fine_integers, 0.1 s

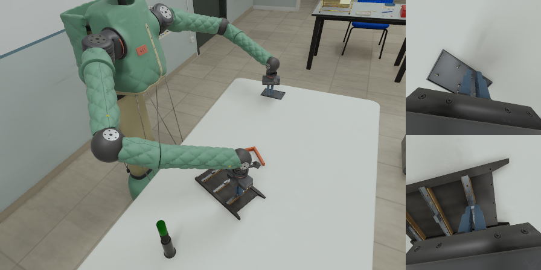R 808 -334 35, -1 -2 -100, 92 -39 0, 7. L 688 523 34, 0 0 -100, -94 -34 0, 11. Camera 1071 -1028 1011, -40 65 -65, 88 46 -8
80794,-33390,3506,26061,17309,-287,669,68775,52299,3450,25704,-17998,35,1061

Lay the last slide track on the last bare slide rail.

80657,-34121,3240,26186,17150,-301,0,68776,52338,3486,25693,-18002,25,1061
